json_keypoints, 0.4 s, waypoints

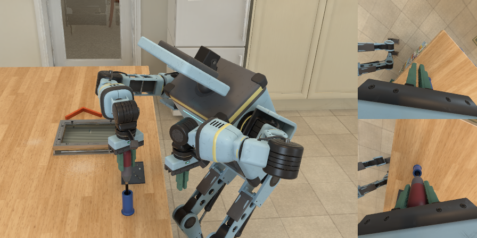R 501 18 210, 0 0 -100, 100 0 0, 35. L 399 199 193, 0 0 -100, 100 -4 0, 7. Base. Camera 1094 1048 1043, -54 -69 -48, -80 60 4
{"right": {"points": [500.2, 18.5, 329.6, 473.3, 18.0, 209.5, 527.9, 18.2, 209.6]}, "left": {"points": [399.3, 199.2, 312.9, 412.8, 198.6, 192.9, 385.5, 199.8, 192.9]}, "base": [0.0, 0.0, 0.000]}

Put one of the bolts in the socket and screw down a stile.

{"right": {"points": [501.2, 3.2, 387.0, 479.3, 2.0, 266.9, 523.8, 3.8, 267.1]}, "left": {"points": [399.2, 199.2, 312.8, 413.3, 198.6, 192.8, 384.7, 199.7, 192.9]}, "base": [0.0, -0.3, 0.000]}
